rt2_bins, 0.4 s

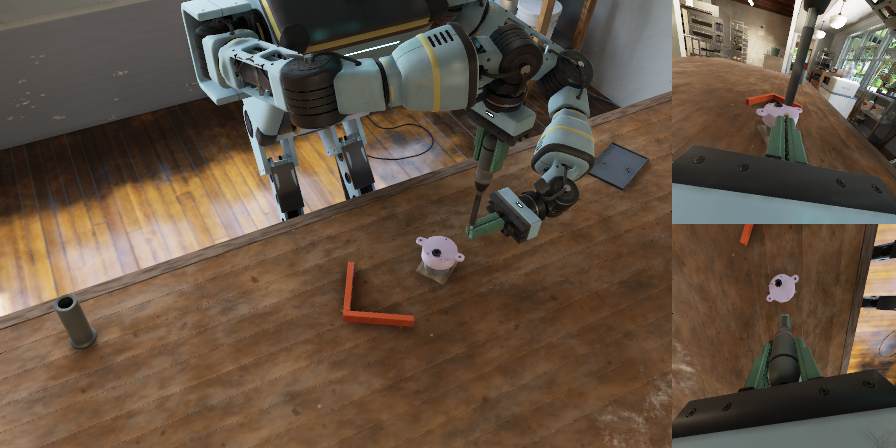R 497 85 1021, 0 0 -100, -99 -17 0, 30. L 497 93 832, 1 -100 -3, -100 -1 0, 2. Base. Camera 1139 -537 1727, -62 31 -72, 44 90 1

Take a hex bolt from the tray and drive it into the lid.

0 128 128 128 128 128 128 254 129 127 130 128 128 128 247 128 128 128
